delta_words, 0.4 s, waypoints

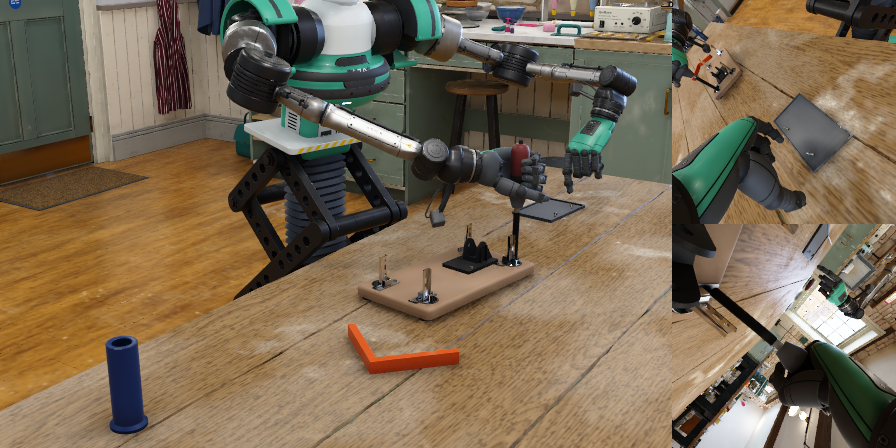R 373 432 1520, 86 9 -50, 48 18 86, 0, tips 35 63 103, 20 36 70, 6 35 70, -9 31 66, -21 29 65. L 534 525 1911, 15 98 10, 80 -18 57, 52, tips 15 -1 124, 15 -93 125, 7 -43 74, -10 -41 66, -22 -39 59. Base. Camera 594, 0 31 95, 100 1 0

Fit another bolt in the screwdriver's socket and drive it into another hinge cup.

R left 4 down 7 near 5 cw 1 tipright 1t499502499i501507486m501507487r500510484l500511483 L down 1 ccw 1 close 1t500500500i500500500m500500500r500500500l500500500 B500500500
